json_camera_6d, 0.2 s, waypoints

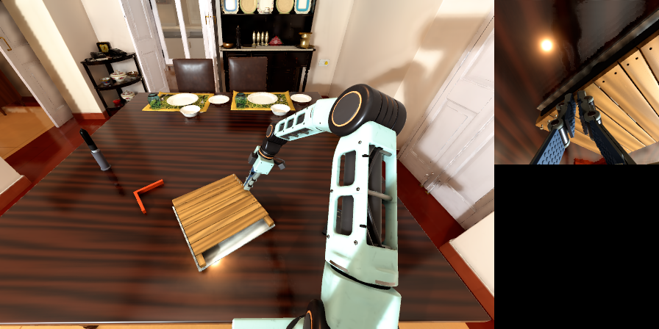R 3 90 847, -37 71 60, 8 67 -74, 7. Base. Camera 688, 0 -75 -66
{"arm": {"position": [0.003, 0.090, 0.847], "rotation": [0.924, 0.232, 0.303, 0.075, 0.668, -0.740], "gripper": 0.007}, "base": [0.000, 0.000, 0.000]}

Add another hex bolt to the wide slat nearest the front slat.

{"arm": {"position": [0.003, 0.089, 0.847], "rotation": [0.928, 0.226, 0.297, 0.076, 0.666, -0.742], "gripper": 0.010}, "base": [0.000, 0.000, 0.000]}
